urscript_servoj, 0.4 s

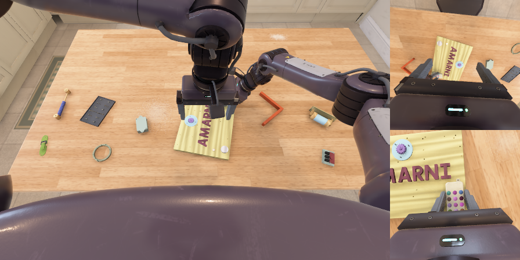R joints 72 27 -100 49 -47 23 38, 625 -144 32, 10 49 -87, 98 -19 1, 45. L joints 114 10 -98 108 -79 22 -172, 374 -30 292, 0 0 -100, 0 100 0, 110. Torso joints 753. Base. Head 0 62. Camera 122 -2 685, 46 0 -89, 0 -100 0
servoj([1.2522, 0.4687, -1.7390, 0.8599, -0.8261, 0.3981, 0.6674]) # right
rq_move(152) # right
servoj([1.9953, 0.1712, -1.7063, 1.8817, -1.3821, 0.3754, -2.9951]) # left
rq_move(0) # left
set_torso([0.753])
set_base([0.000, 0.000, 0.0000])
set_head([-0.0013, 1.0823])

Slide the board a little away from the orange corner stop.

servoj([1.2415, 0.4967, -1.7216, 0.9288, -0.8273, 0.3602, 0.6897]) # right
rq_move(175) # right
set_base([0.000, 0.000, 0.0003])
set_head([-0.0005, 1.0795])
